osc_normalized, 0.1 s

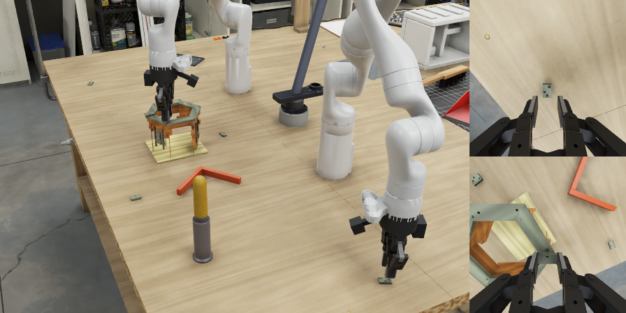R 472 72 164, 1 0 -100, 53 85 1, 28. L 207 760 54, 0 0 -100, -46 -89 0, 30. Camera 864 1395 827, -36 -78 -51, -91 42 0

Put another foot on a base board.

[-0.002, 0.000, -0.012, 0.000, 0.000, 0.000, 0.57, 0.000, 0.000, 0.000, 0.000, 0.000, 0.000, 0.30]
